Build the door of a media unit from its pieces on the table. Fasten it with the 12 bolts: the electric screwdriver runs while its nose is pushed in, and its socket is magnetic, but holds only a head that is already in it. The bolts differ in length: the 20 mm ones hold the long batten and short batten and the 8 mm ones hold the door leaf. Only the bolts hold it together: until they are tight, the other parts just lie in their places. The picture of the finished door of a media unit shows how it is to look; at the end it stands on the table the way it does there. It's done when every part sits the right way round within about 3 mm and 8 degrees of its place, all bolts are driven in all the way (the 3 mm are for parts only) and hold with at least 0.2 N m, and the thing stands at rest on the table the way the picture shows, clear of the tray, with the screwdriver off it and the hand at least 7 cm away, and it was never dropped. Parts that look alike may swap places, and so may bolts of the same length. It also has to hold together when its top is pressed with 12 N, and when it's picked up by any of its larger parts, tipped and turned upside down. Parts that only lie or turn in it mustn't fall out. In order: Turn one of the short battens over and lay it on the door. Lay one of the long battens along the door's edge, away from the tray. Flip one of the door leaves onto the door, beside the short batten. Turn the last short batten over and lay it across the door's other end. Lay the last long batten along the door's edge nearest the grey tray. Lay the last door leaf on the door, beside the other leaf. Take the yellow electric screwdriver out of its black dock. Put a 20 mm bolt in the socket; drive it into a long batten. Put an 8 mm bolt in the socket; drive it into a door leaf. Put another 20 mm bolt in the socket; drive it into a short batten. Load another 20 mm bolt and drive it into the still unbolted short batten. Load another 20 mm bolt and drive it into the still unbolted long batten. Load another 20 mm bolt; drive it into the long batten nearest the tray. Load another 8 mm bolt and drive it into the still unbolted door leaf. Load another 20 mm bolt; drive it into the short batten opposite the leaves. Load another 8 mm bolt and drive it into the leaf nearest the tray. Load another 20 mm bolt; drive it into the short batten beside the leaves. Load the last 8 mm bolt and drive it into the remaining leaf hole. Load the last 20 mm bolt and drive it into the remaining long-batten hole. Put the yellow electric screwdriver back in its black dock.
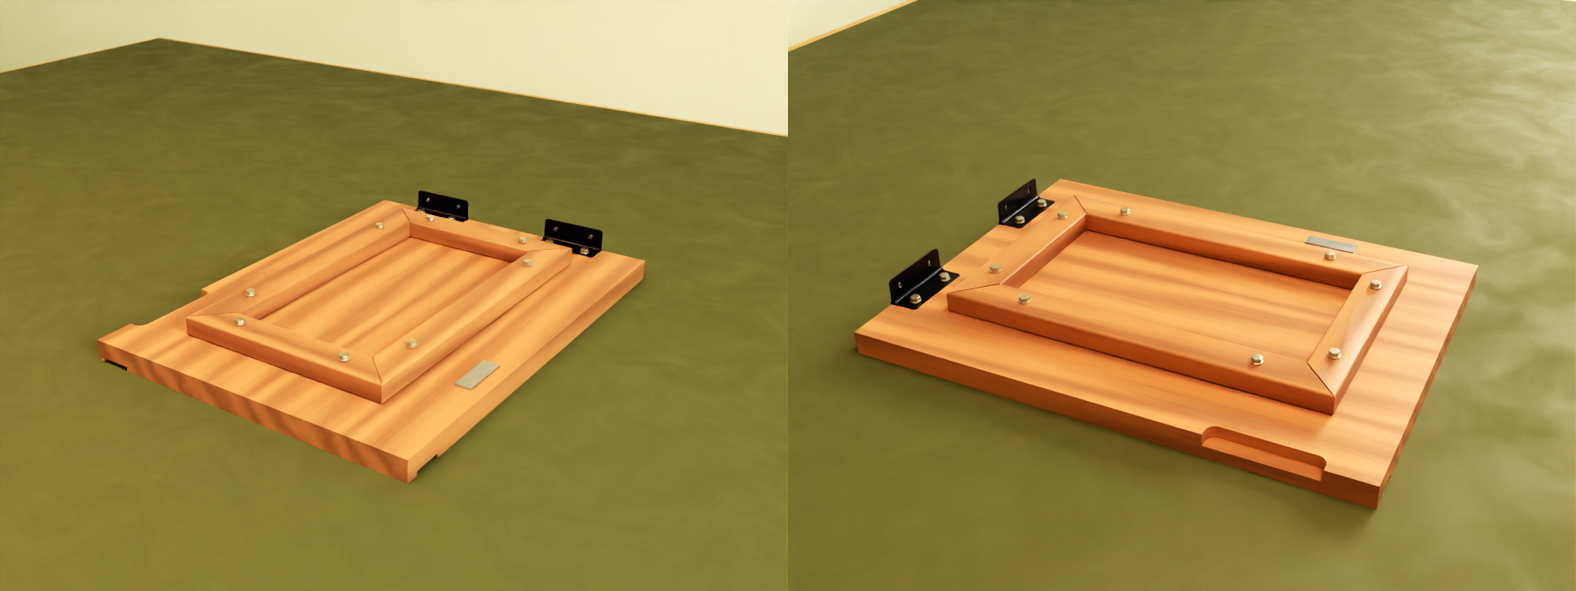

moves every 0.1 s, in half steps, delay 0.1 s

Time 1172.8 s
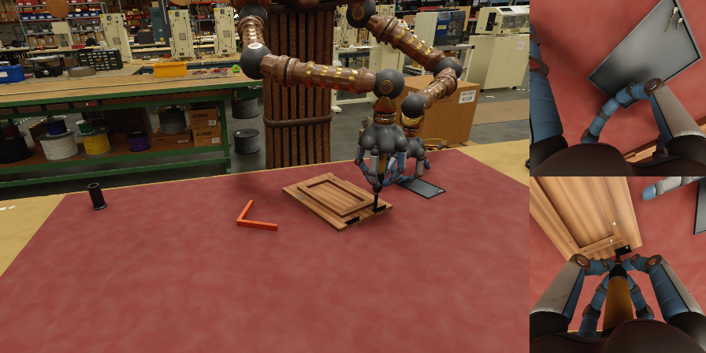C526 R584619469501600499581499441024t500479677i523501678m500522678r479501678e495536525 L626649523499600500550500414000t500509664i646500657m500490663r354500657e692565603

Rt498527482r535496476 Lt500498497i496500503m500502498r504500504
Rt498527482 Li494500505r506500505
Rt498527482r534496477 L500500498i492500506r507500506
Rt498527482 L500500496i492500506r505500504
Rt498527482 L501502490i493500505r506500504
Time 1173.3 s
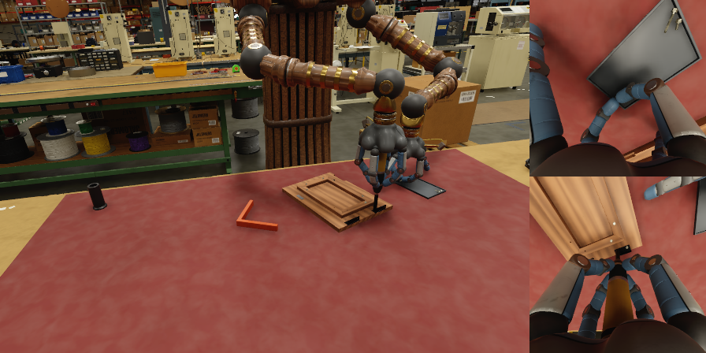C526 R584619469501600499581499441024t500479677i523501678m500522678r479501678e495536525 L626649522499600500550500414000t500510663i639500663m500490662r360500663e692565603

Rt498527482r535496476 L500502484i494500504
Rt498527482 L500502482i496500503m499502499r505500503
Rt498527482r534496477 L500502482r504500503
Rt498527482 L500502484
Rt498527482 L501502488t500499499
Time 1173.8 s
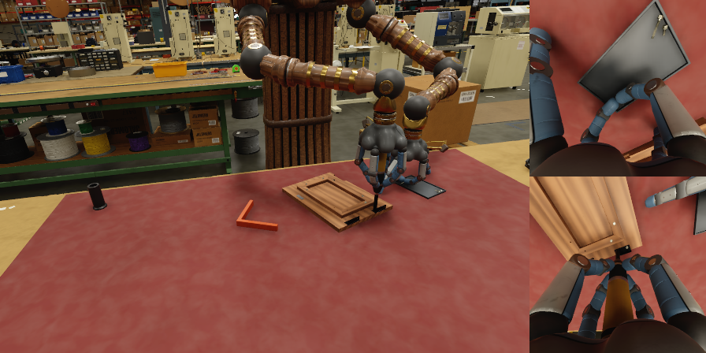C526 R584619469501600499581499441024t500479677i523501678m500522678r479501678e495536525 L627650518499600500550500414000t500509662i634500667m500489662r367500668e690564600

Rt498527482i468500479r535496476 L501502492
Rt498527482
Rt498527482r534496477 Lt500499500
Rt498527482
Rt498527482 Lm500503498
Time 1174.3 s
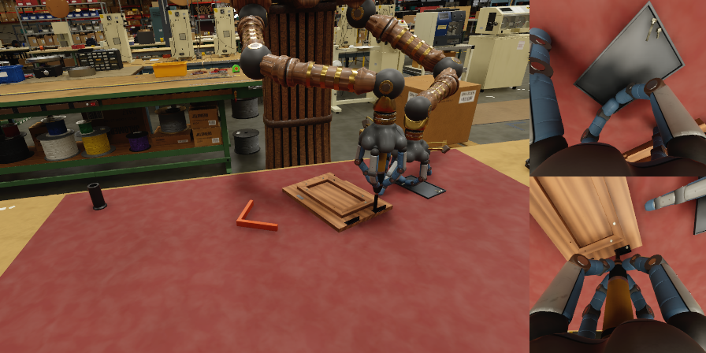C526 R584619469501600499581499441024t500479677i523501678m500522678r479501678e495536525 L627650516499600500550500414000t500509662i634499667m500489662r368500668e689564599

Rt498527482r535497476
Rt498527482
Rt498527482
Rt498527482r534496477
Rt498527482 Li499500500m500501500
Rt498527482 Lt500501500i500500501m500499500
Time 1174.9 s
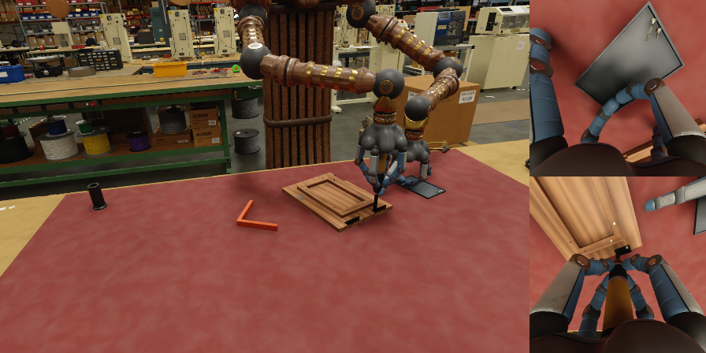C526 R584619469501600499581499441024t500479677i523501678m500522678r479501678e495536525 L627650516499600500550500414000t500509662i634499667m500489662r368500668e689564599

Rt498527482r535497476 Lt500502500i500500501
Rt498527482 Li499500500m500498500
Rt498527482 Lt500502500i499500500
Rt498527482r534497477 Li500500499m500499500
Rt498527482
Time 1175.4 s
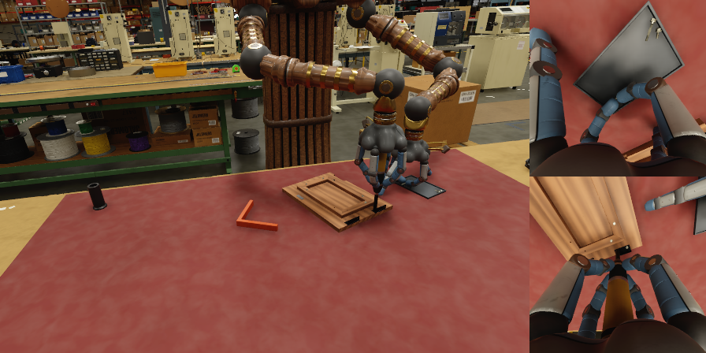C526 R584619469501600499581499441024t500479677i523501678m500522678r479501678e495536525 L627650516500600500550500414004t500511662i633499668m500488662r368500668e689564599

Rt498527482
Rt498527482
Rt498527482r535497476 Lr501500500
Rt498527482 Li502501497
Rt498527482 Li502501497
Rt498527482r534497477 L498500502i502501496r502500501
Rt498527482 L498498500r502500502
Rt498527482 L498492500i504500495r503500502
Rt498527482m496464475 L498482500i502500496r503500502
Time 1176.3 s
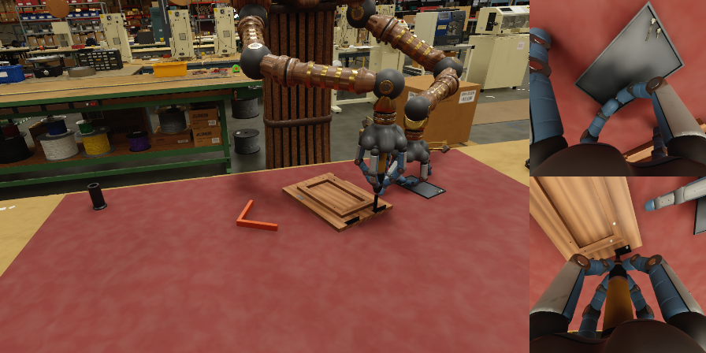C526 R584619469501600499581499441024t500479677i523501678m500522678r479501678e495536525 L627650516500600500550500414005t500512662i634500666m500488662r368500668e689564599

Rt498527482r535497476 L498472500t500501500i500500501r497500498
Rt498527482 L496464500i501500501r490500494
Rt498527482 L496462500i507500496m500499501r489500492
Rt498527482r534497477 L496470498t500501501i508500494r490500492
Rt498527482 L496480498i507500495r493500494
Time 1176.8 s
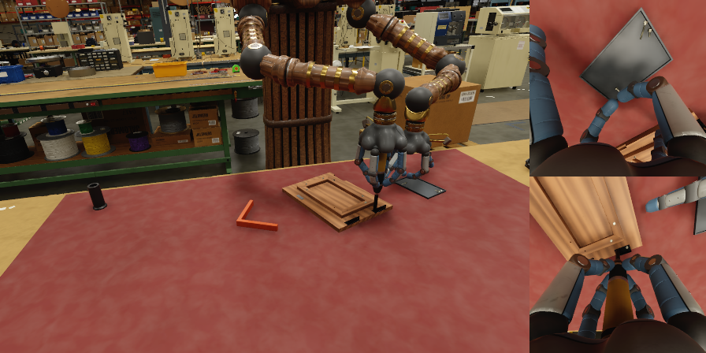C526 R584619469501600499581499441024t500479677i523501678m500522678r479501678e495536525 L627642516499600499550500414006t500513662i640500662m500487662r361500663e691561598

Rt498527482 Li504500497
Rt498527482r535497476 Li502500499
Rt498527482
Rt498527482 L498498500i502500498r499500499
Rt498527482r534497477 Li501500499
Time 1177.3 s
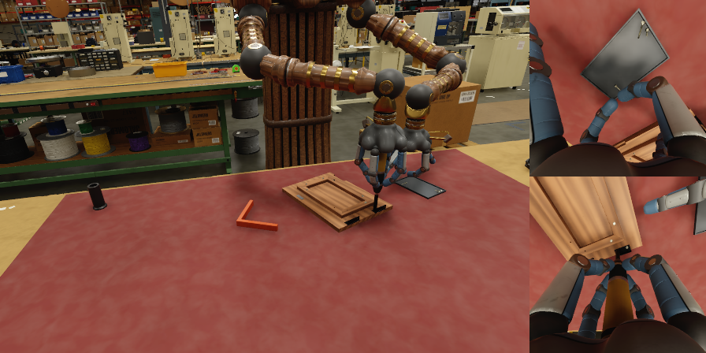C526 R584619469501600499581499441024t500479677i523501678m500522678r479501678e495536525 L626640516499600500550500414007t500513663i645500658m500487663r355500658e691560598

Rt498527482
Rt498527482
Rt498527482r535497476
Rt498527482
Rt498527482
Rt498527482r534497477
Rt498527482
Rt498527482
Rt498527482
Rt498527482
Rt498527482
Rt498527482
Rt498527482
Rt498527482
Rt498527482
Rt498527482
Rt498527481r535497476
Rt498527482
Rt498527482
Rt498527482r534497477
Rt498527482
Rt498527482
Rt498527482i468499479r535497476
Rt498527482
Rt498527482r534497477
Rt498527482
Rt498527482
Rt498527482r535497476
Rt498527482
Rt498527482
Rt498527482r534497477
Rt498527482
Rt498527482
Rt498527482r535497476
Rt498527482
Rt498527482
Rt498527482r534497477
Rt498527482
Rt498527482
Rt498527482r535497476
Rt498527482
Rt498527482
Rt498527482r534497477
Rt498527482
Rt498527482
Rt498527482r535497476
Rt498527482
Rt498527482
Rt498527482r534497477
Rt498527482
Rt498527482
Rt498527482r535497476
Rt498527482m497464474
Rt498527482
Rt498527482r534497477
Rt498527482
Rt498527482r535497476 L498502500t500499500
Rt498527482 L496508500500502500500
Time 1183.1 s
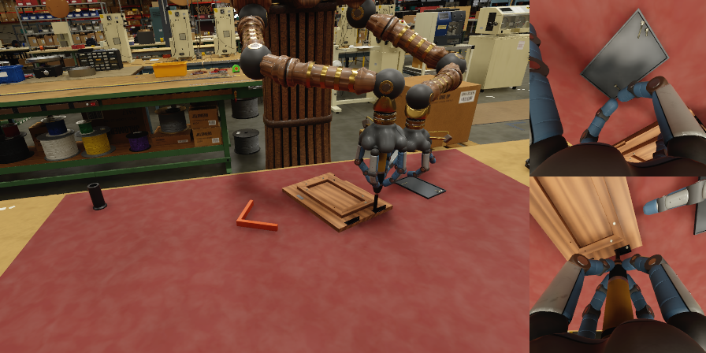C526 R584619469501600499581499441024t500479677i523501678m500522677r479501678e495536525 L626640516499600500550500414007t500513663i646500658m500487663r354500657e691560598

Rt498527482 L494516501500504498500
Rt498527482 L494526501500506498500
Rt498527482 L494530501500506500500
Rt498527482 L494530501498506500500
Rt498527482 L494526503498504500500
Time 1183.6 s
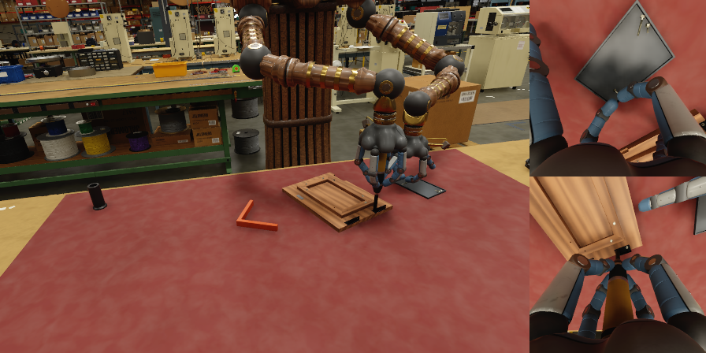C526 R584619469501600499581499441024t500479677i523501678m500522677r479501678e495536525 L625646515500600500546500411006t500512663i646500658m500487663r354500657e689562597

Rt498527482 L496518502500504500500
Rt498527482 L498510500
Rt498527482 L498506500
Rt498527482
Rt498527482 Lt500501500m500500501
Rt498527482
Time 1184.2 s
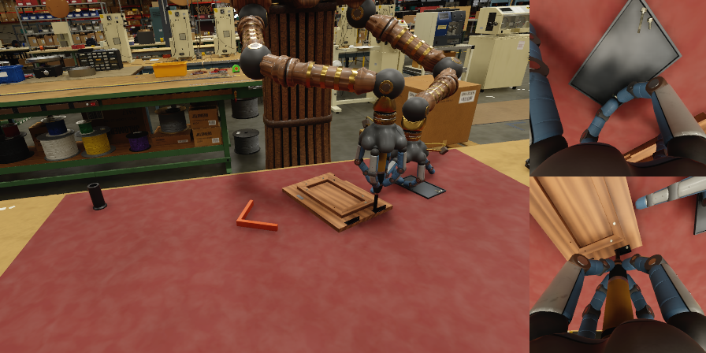C526 R584619469501600499581499441024t500479677i523501678m500522677r479501678e495536525 L625650516500600500544500410005t500512662i646500658m500488662r354500657e688564597

Rt498527482
Rt498527482 Lt500501501m500500501
Rt498527482i467500479
Rt498527482 Lt500498501m500502501
Rt498527482 Lt500496501m500504501
Rt498527482r534497477 Lt500495500m500505500
Rt498527482 Lt500495500m500504500
Rt498527482 Lt500499499i499500501m500502498r501500501
Rt498527482r535497476 Lt500498498i496500504m500504497r506500505
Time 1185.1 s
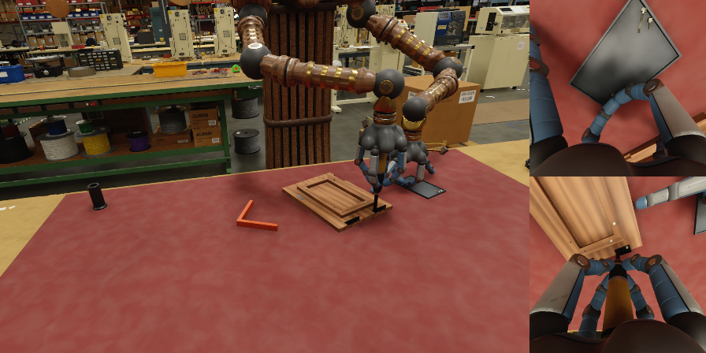C526 R584619469501600499581499441024t500479677i523501678m500522677r479501678e495536525 L625650516500600500544500410000t500508663i646500658m500492663r354500657e688564597

Rt498527482 L498504502i494500505r508500506
Rt498527482 Li493500505r508500506
Rt498527482r534497477 Li495500504r507500506
Rt498527482 L500500502r505500504
Rt498527482 L500496502i499500500r507500505
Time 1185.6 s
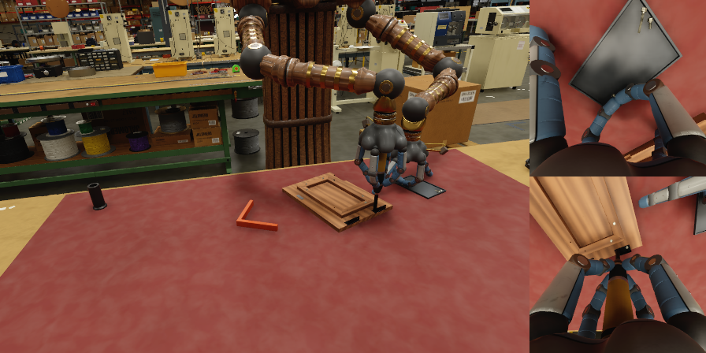C526 R584619469501600499581499441024t500479677i523501678m500522677r479501678e495536525 L625650516500600500544500410000t500508662i636500666m500492662r364500666e688564597

Rt498527482r535497476 L498490500i499500501m500505497r506500504
Rt498527482 L498480500i499500501m500504498r507500505
Rt498527482 L498470500r507500504
Rt498527482r534497477 L500464500
Rt498527482 L500466502
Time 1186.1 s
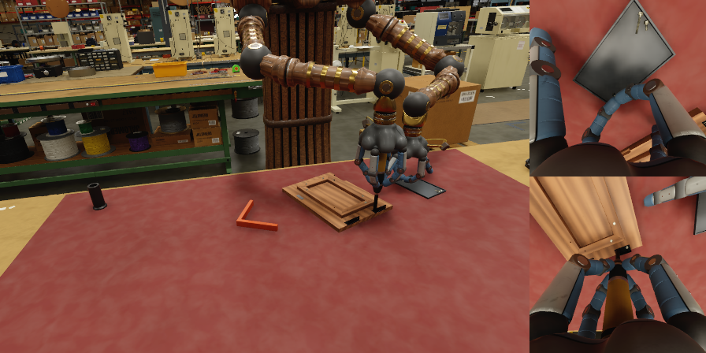C526 R584619469501600499581499441024t500479677i523501678m500522677r479501678e495536525 L625645516500600499544500410000t500508662i634500668m500493662r373500672e689562597

Rt498527482 L498472502r502500501
Rt498527482r535497476 L498482502i499500500
Rt498527482
Rt498527482
Rt498527482r534497477 L498498500i495500503
